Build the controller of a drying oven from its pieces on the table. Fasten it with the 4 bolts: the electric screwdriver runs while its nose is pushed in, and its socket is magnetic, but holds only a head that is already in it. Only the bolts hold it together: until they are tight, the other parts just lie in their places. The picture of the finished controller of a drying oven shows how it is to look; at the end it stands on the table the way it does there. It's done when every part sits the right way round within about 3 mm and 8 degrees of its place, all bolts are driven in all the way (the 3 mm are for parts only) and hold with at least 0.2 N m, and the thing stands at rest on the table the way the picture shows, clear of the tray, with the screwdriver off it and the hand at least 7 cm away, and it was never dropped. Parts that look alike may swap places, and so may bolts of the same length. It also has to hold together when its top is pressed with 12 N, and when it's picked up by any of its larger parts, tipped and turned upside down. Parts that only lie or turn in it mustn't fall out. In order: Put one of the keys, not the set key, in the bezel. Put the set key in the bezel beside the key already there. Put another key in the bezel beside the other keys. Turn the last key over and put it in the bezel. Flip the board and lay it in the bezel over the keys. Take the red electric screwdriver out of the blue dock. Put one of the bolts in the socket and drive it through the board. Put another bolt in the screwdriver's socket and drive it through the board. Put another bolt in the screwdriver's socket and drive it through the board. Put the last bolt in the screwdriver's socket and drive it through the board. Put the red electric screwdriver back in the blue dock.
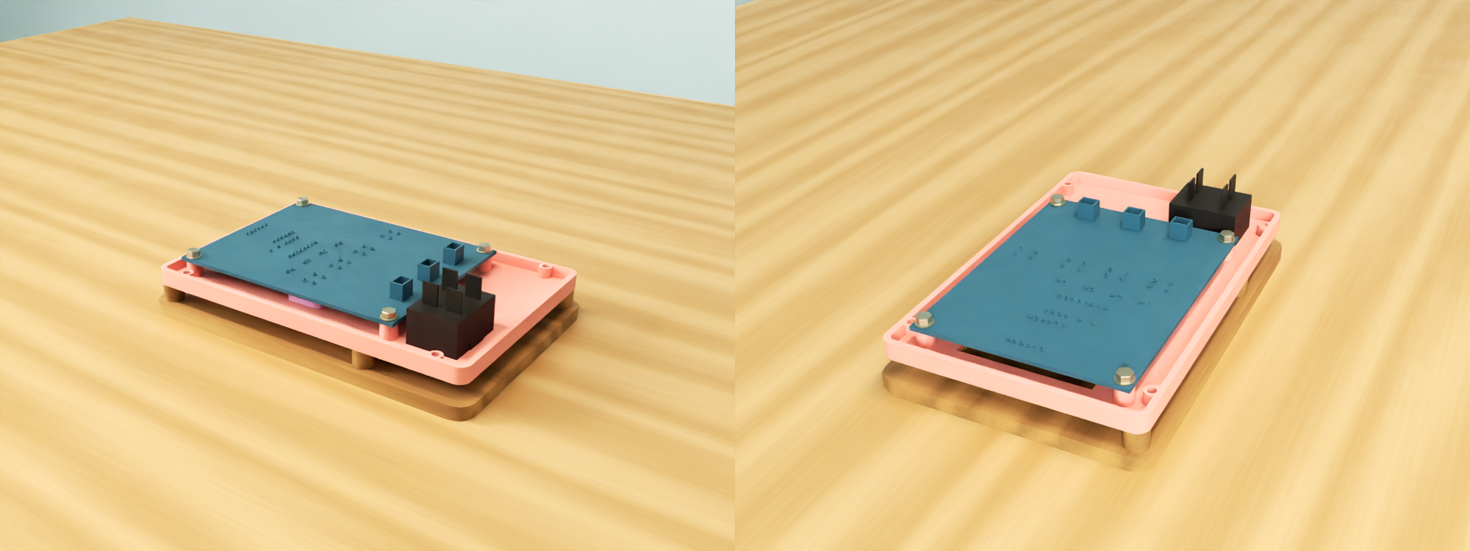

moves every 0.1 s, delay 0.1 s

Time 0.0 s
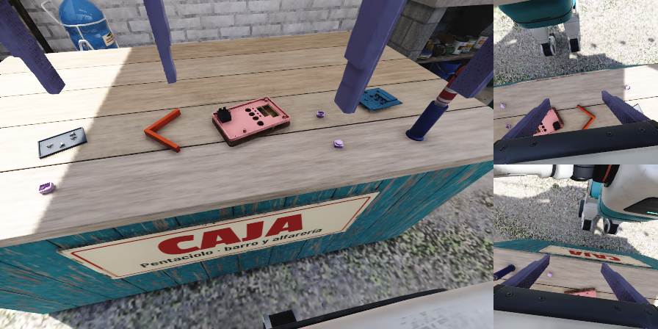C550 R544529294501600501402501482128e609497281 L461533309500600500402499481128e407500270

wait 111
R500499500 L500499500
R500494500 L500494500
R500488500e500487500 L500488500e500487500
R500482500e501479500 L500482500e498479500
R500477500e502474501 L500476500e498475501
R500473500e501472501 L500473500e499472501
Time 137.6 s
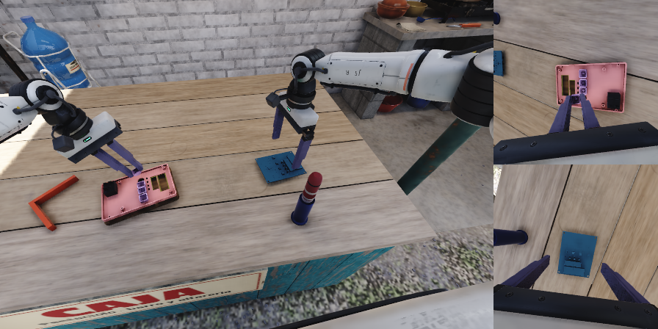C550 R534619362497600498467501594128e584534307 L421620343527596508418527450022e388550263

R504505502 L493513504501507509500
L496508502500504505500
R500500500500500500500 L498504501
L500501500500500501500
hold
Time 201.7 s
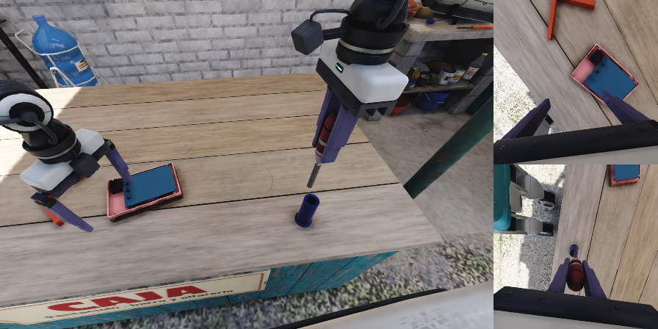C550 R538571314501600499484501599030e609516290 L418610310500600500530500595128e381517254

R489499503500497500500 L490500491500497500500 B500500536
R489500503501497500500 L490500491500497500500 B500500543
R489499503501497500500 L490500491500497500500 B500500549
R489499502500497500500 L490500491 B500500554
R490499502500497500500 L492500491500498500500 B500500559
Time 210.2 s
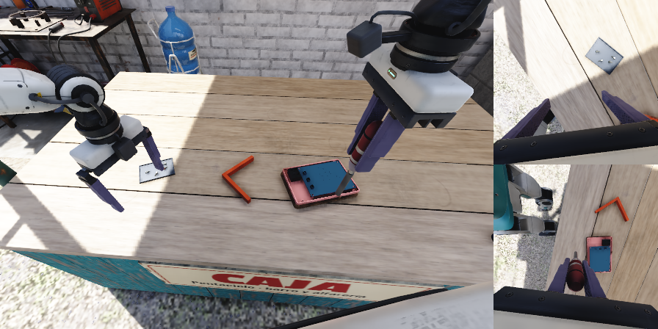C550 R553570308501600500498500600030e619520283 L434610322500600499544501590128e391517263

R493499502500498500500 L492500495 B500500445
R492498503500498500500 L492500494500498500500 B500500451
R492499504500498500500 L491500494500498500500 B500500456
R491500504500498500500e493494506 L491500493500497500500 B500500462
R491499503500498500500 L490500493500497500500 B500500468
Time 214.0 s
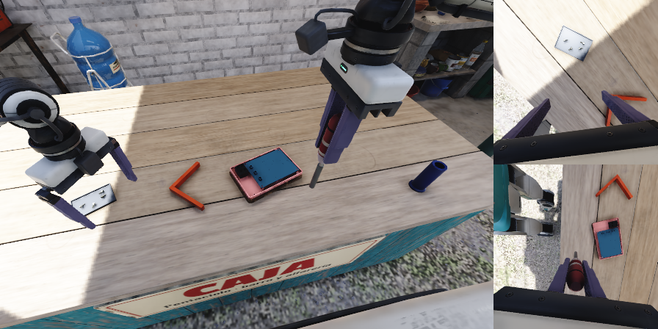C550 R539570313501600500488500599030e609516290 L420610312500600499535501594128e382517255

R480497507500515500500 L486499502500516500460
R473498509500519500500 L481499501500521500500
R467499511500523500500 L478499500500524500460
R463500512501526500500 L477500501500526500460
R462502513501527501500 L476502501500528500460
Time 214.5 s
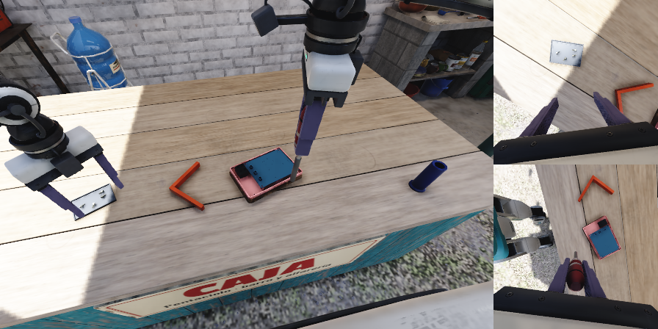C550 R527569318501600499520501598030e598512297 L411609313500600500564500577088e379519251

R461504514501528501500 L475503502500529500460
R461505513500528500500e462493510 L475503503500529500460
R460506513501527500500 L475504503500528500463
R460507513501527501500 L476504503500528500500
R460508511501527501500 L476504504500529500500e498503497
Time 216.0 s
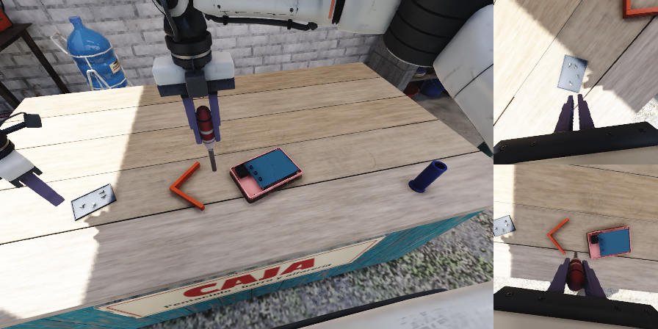C550 R480580334500600499598500518030e550513306 L379618318500600499586499449011e374529246

R500499500 L499500500
L500499500500500500500
hold
hold
hold
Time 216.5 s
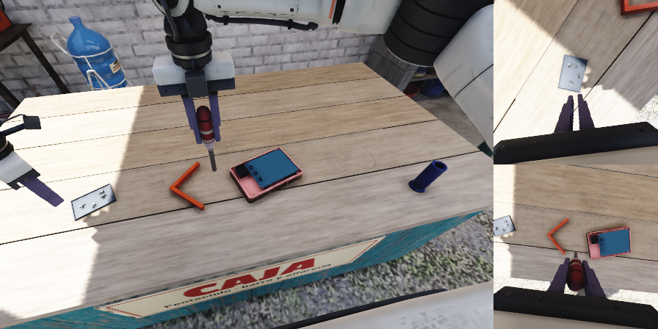C550 R480580334500600499598500519030e550512306 L378618318501600499584499446011e374529246

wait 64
L500500500500499500500
L500500500500496500500
L500499501500492500500
L500499501500488500500e502496503
L501499502500484500500
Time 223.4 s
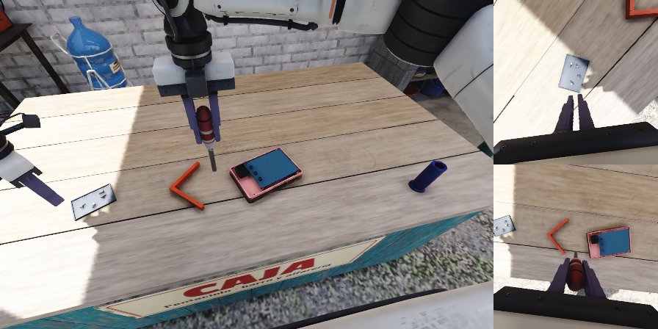C550 R480580334500600499598500519030e550512306 L378618318501600499589499454011e374529246

L501499503500479500500
L501499504500474500500
L501501504500472500500
L501502504500471500500
L501503505500471500500
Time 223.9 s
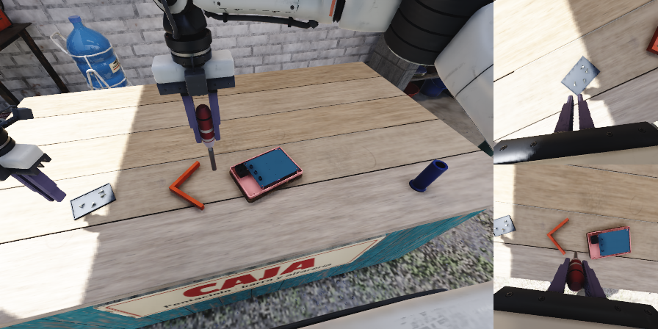C550 R480579334500600500598500519030e550512306 L378617320501600499600499498011e376527248

L501504505500471500500
L501505504500470500500
L501505503500470500500
L501504504500471501500e503497506
L501504504500471501500
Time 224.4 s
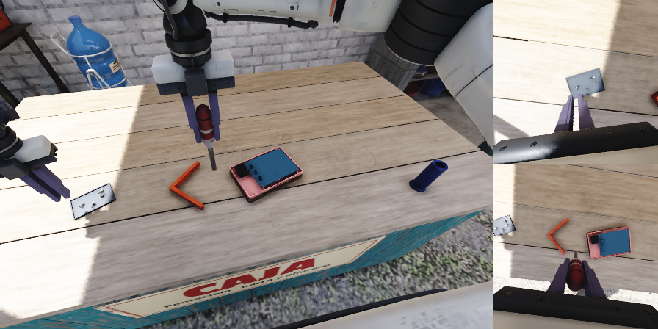C550 R480580334500600499598500519030e550512306 L378620322501600499586499552011e377528251

L501505504500470500500
L501507503500470500500
L502505505501471500500
L501504504501471500500
L500504503500470500500
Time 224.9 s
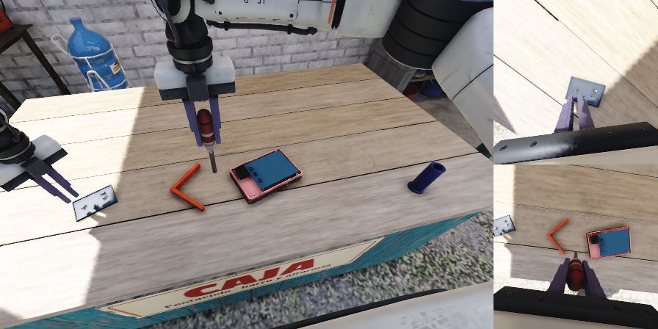C550 R480582334500600499598500519030e550513306 L379625324501600500545500589011e379531254

L500505503500470500500e502506503
L501505503500471500500
L501504503500471500500
L501504503500470500500
L500506502500470500500
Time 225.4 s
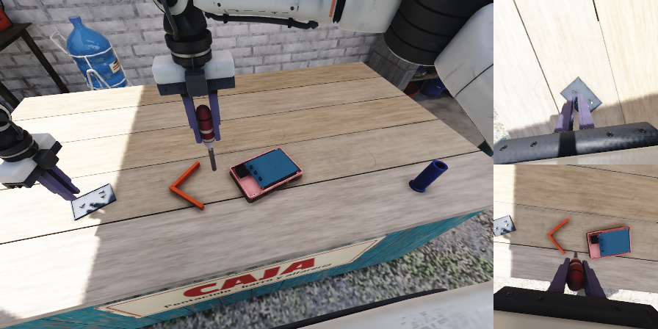C550 R480580334500600500598500519030e550512306 L380625325501600500490500599011e380531256

L500506502500471500500
L501506502500471500500
L501505502500470500500
L500505502500471500500
L500505501500473500500
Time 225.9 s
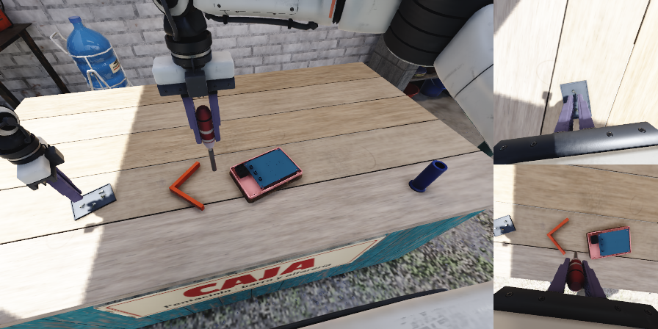C550 R480580334500600499598500519030e550512306 L380628326500600500438500578011e382532258

L499505501500476500500
L499504501500480500500
L500503500500485500500
L501502500500490500500
L501501501500494500500
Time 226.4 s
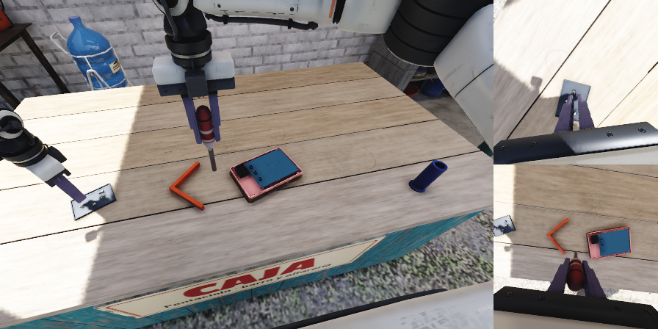C550 R480580334500600499598500519030e550512306 L380631326500600500413500550011e383533259

hold
hold
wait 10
L500501500
L501503499500501500500
L501506499500503500500
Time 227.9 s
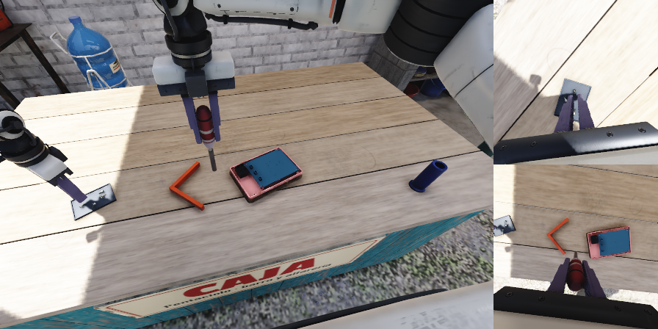C550 R480580334500600499598500519030e550512306 L381631327500600500412500547011e383533259

L500509499500504500500
L500510500500503500500
L500510500500502500500
L500508500
L501506499
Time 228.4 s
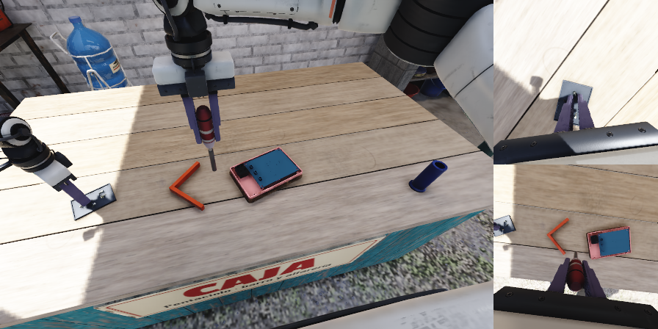C550 R480580334500600499598500519030e550512306 L381636326500600500414500551011e383536260

L501504499
L500503500
hold
L499501500
L499500499500500500489
hold
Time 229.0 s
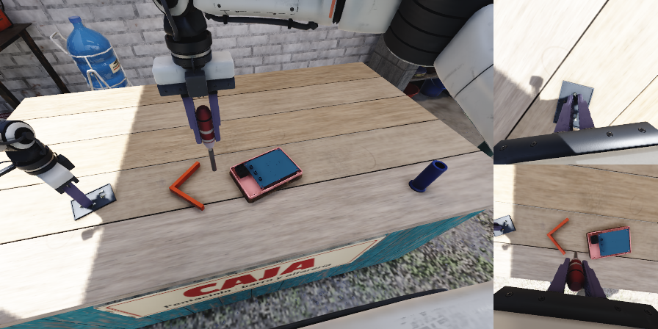C550 R480580334500600499598500519030e550512306 L381638326500600500414500551011e384537260

L500500500
hold
hold
hold
hold
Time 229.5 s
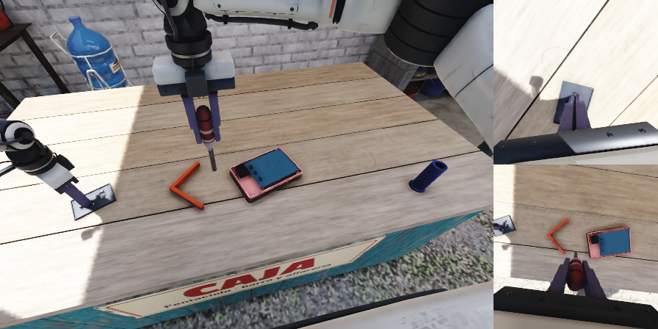C550 R480580334500600499598500519030e550512306 L381638326500600500414500551003e384537260

hold
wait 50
L500499500
L500497500
L500494500500501500500
L501490500500504499500
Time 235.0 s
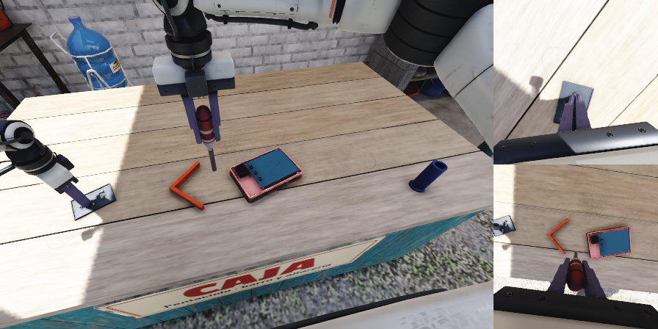C550 R480580334500600499598500519030e550512306 L381637326500600500414500551003e384537260

L503486501501507498500
L506484501501510496500e497490496
L509482501501515495500
L511481502503520494500
L513483502504523493500
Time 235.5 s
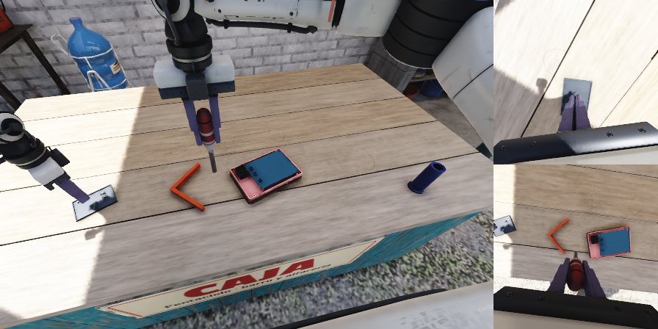C550 R480582334500600500598500519030e550513306 L383632327506600501424504565003e382534258

L516484502504525492500
L519487502505526492500
L522490501507526492500
L524492501508526492500
L526493501508526492500
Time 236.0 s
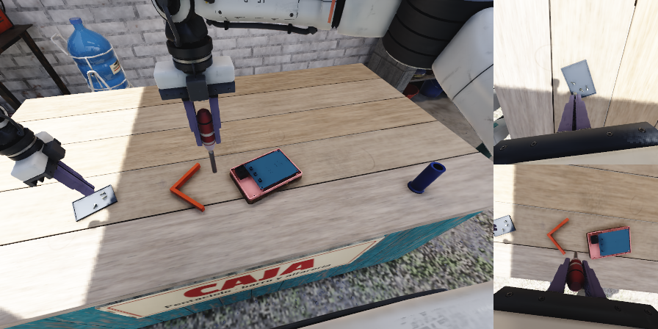C550 R480582334500600499598500519030e550513306 L392624328521598504463504593003e379534255

L526494501509526492500
L527495502510526492500
L526495503511525493500
L525496503512525493500
L524496503513524493500
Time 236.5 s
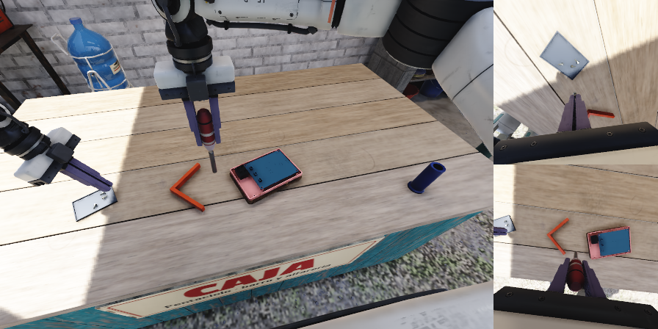C550 R480582334500600499598500519030e550513306 L406621329538592507511488599003e378537253

L524497503514524493500
L525498503515523493500
L526498502516523493500
L526498502516523494500
L526498503517522494500
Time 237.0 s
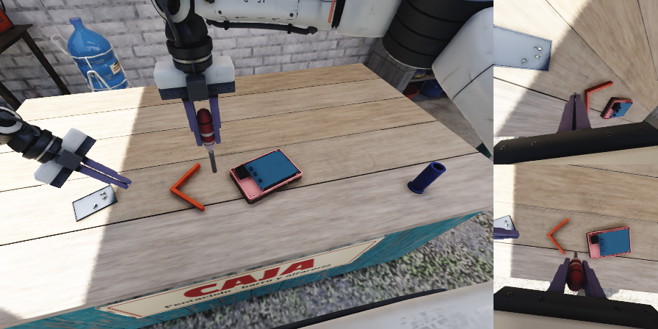C550 R480582334500600499598500519030e550513306 L420619331553584510549460577003e378542252

L525498503518521494500
L525498502518521494500
L525498501519520495500
L525499502520520495500
L525500502521519494500
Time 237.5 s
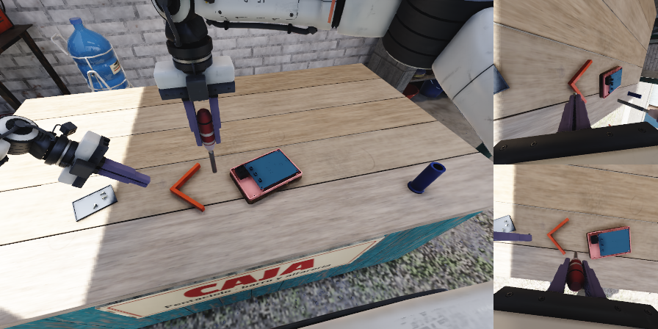C550 R480582334500600499598500519030e550513306 L434618332567574512566434535003e379549252

L525501502521518494500
L525501502522517495500
L525501502522517496500e504514502
L525501502523517495500
L524500502524516495500
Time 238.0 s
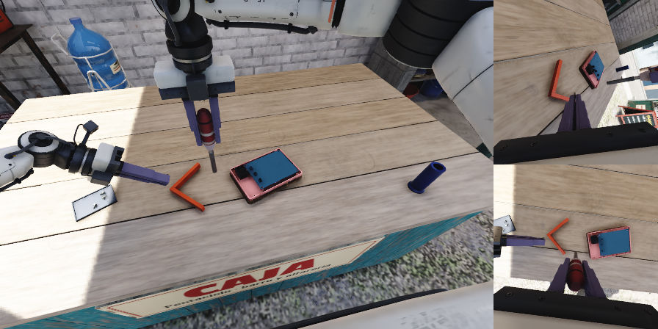C550 R480581334500600500598500519030e550513306 L448618334578561515562424482003e381556252

L523500502524514495500
L524500502524513496500
L524501502525513496500
L524501502526513496500
L523501502526511496500
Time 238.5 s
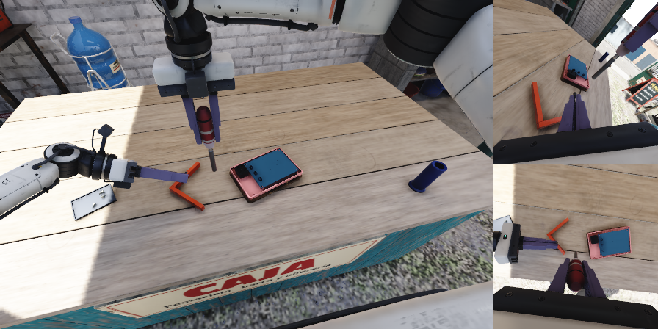C550 R480580334500600499598500519030e550513306 L461617335587546516544439435003e386566253

L523501503526510496500
L522501504526509496500
L521501503525508496500
L519502503522507497500
L516502503519505498500
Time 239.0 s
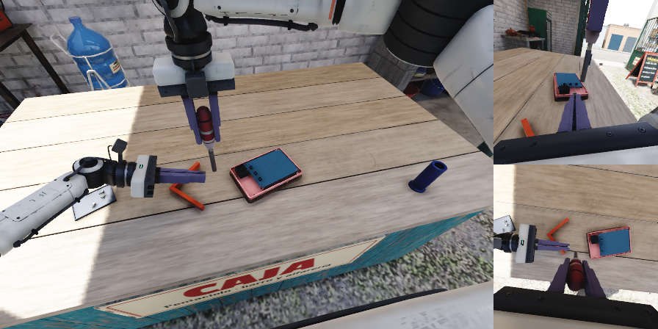C550 R480580334500600499598500519030e550513306 L474617336594530518525476406003e394577253

L513501502515504498500
L508500501510502499500
L504500501506501500500
L501500501
hold
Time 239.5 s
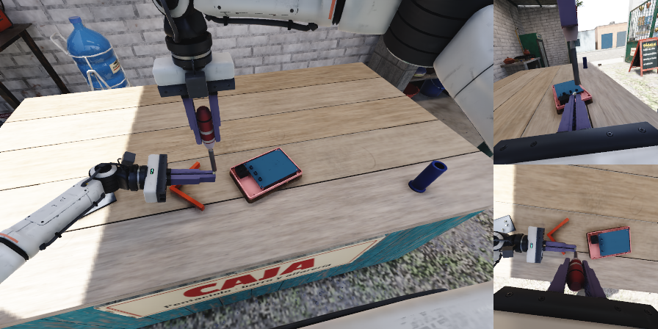C550 R480580334500600499598500519030e550513306 L479617337596522518519499402003e399582254

L500500500
hold
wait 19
R500500500
R499502502
R498506505
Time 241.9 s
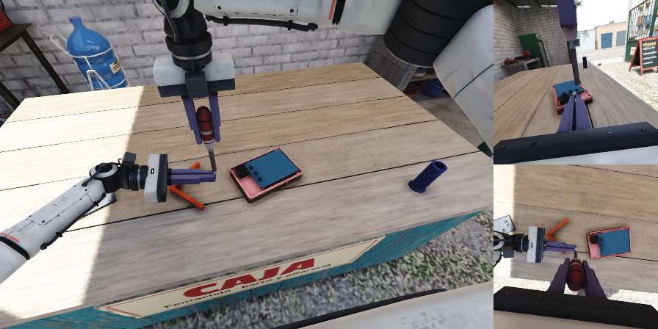C550 R480581334500600499598500519030e550513306 L480617337596523518519499402003e399582254

R498508505
R498509503
R499507502
R499504502
R500502501500504500500
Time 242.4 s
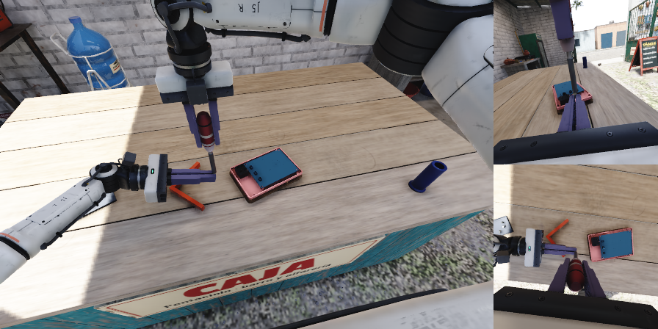C550 R479585336500600499598500519030e548515307 L480617337596523518519499402003e399582254

R500501500500508500500
R500500500500513500500
R500500500500517500500 L500499500
R500499500500519500500
R500499500500520500500 L500499500500501499500
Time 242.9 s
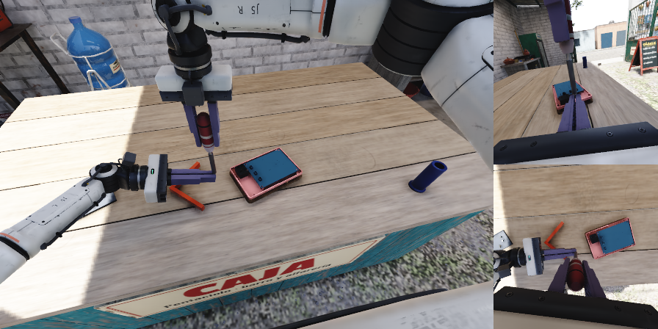C550 R479586337500600500600500496030e548515306 L480618337596523518519499402003e399582254

R500500500500520500500
R501500500500519500500
R501500500500519500500
R501500500500520500500
R500500500500520500500
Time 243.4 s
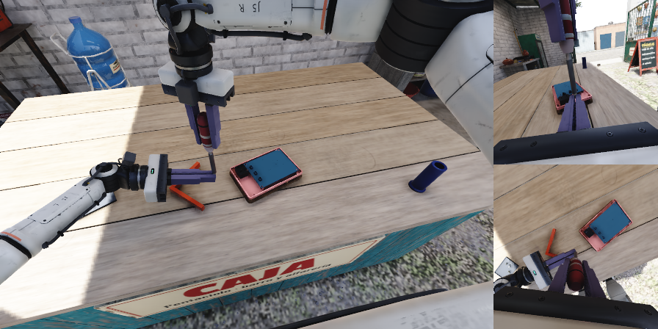C550 R479586337499600500592501460030e548514306 L480618337596522517518499402003e400582255

R500500500500520500500
R500501500500519499500
R501501500500519499500e498495498
R501500500500520500500
R501500500500519500500
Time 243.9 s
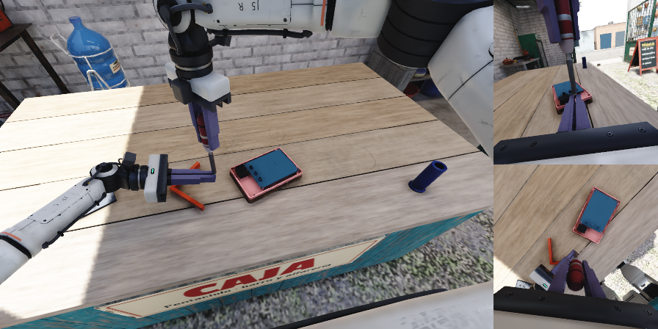C550 R479586337499600500570501429030e548513306 L480618337596522517518499402003e400582255

R500500500500516499500
R500500499500513499500
R500499499501508500500
hold
hold
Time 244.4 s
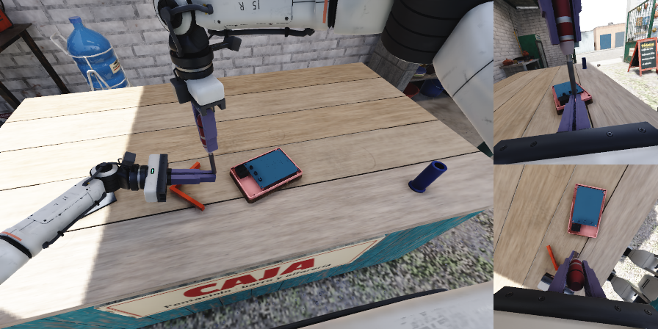C550 R479586337499600501551502414030e548511305 L480617337596522517518499402002e400582255

R500499500499500499500
hold
hold
L500500500
R501499500500500500500
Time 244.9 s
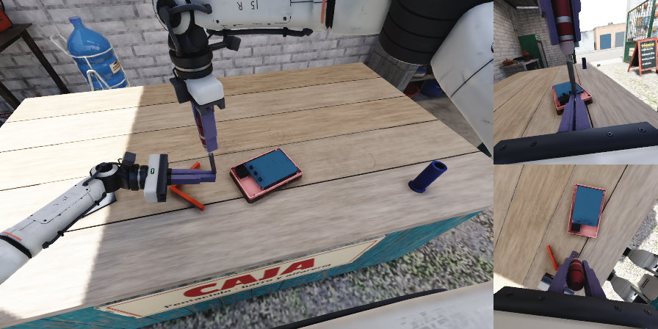C550 R479586337499600500551501414030e547512305 L480617337596522517518499402002e400582255

hold
hold
hold
hold
hold
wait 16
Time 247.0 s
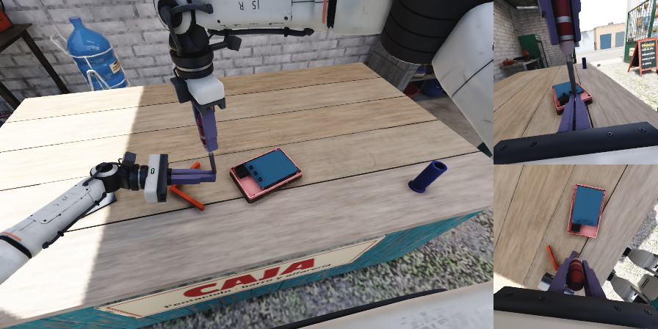C550 R480586337499600501551501414030e548512305 L480617337596522517518499402002e400582255

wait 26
L500501500500500500515
L500500500500500500514
hold
hold
hold
hold
L500500500
hold
R500500499
hold
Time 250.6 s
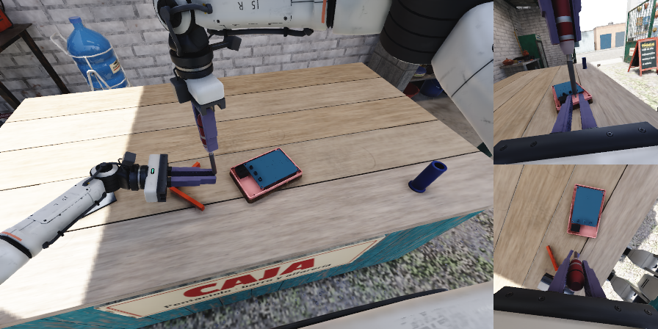C550 R480586337499600500551501414030e548512305 L480617337596522517518499402016e400582255

hold
L498500499
L496499499
R499498500 L491497498500500501500
R500497501 L486495498500500502484
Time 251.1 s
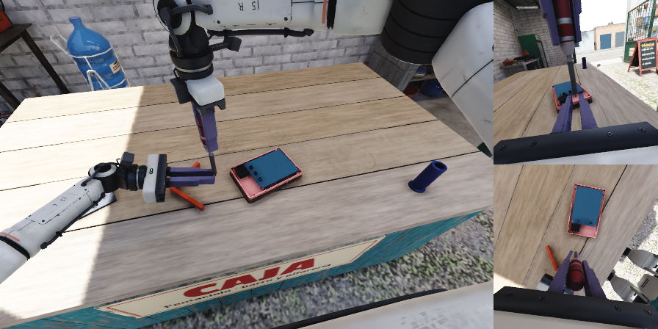C550 R480586337499600500551501414030e548512305 L478617337596522517518499402016e399582254

R504494501500498500500 L486493498500501503500e487490498
R509492502500495500500 L490492498500501504500
R517492505500491500500 L500491500500502505500
R524494507500487500500 L510491503499502506500
R531497509500483500500 L524495506499503507500
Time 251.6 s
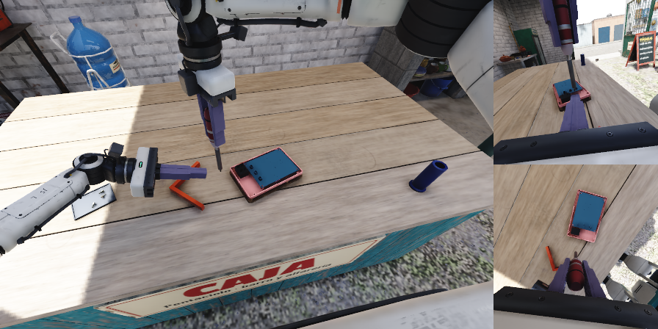C550 R485583338499600501560501420030e551510306 L475613336594529515516500401000e394576254

R537499510500479500500 L536500508499503508500
R543502511500477500500 L544503509499503508500
R547506512500476500500 L547506508499503508500
R548509513500475500500e538505498 L548510507499503509500
R548511514500475499500 L548513507499503509500
